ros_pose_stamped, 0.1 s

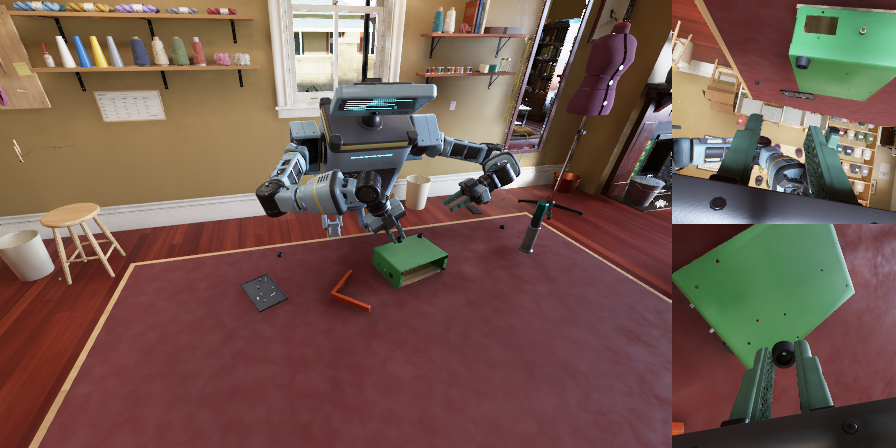R 533 -29 172, 1 51 -86, 3 86 52, 19. L 406 224 192, -2 -87 -49, 100 -2 0, 36. Base. Camera 1260 -399 688, -84 20 -51, 23 97 0
right_pose: {position: {x: 0.5325, y: -0.0286, z: 0.1720}, orientation: {x: 0.018, y: 0.963, z: 0.267, w: 0.002}}
right_gripper: {position: 0.0190}
left_pose: {position: {x: 0.4064, y: 0.2239, z: 0.1924}, orientation: {x: 0.618, y: 0.603, z: -0.360, w: 0.352}}
left_gripper: {position: 0.0364}
base: {forward: 0.0000, left: 0.0000, turn_left: 0.000}

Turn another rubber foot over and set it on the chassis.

right_pose: {position: {x: 0.5591, y: -0.0283, z: 0.1457}, orientation: {x: 0.018, y: 0.993, z: 0.121, w: 0.001}}
right_gripper: {position: 0.0151}
left_pose: {position: {x: 0.3963, y: 0.2736, z: 0.1691}, orientation: {x: 0.645, y: 0.630, z: -0.311, w: 0.302}}
base: {forward: 0.0000, left: -0.0001, turn_left: 0.000}
